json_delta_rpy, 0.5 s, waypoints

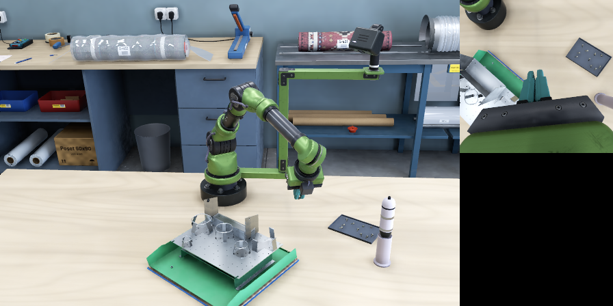R 303 268 190, -54 -13 -84, -23 97 0, 6. Camera 1553 246 907, -90 -13 -42, -12 99 -4

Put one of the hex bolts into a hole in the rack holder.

{"arm": {"position": {"x": 22.1, "y": -108.9, "z": 25.8}, "rotation": {"roll": 5.2, "pitch": -25.3, "yaw": 22.0}, "grip": 0.00}}
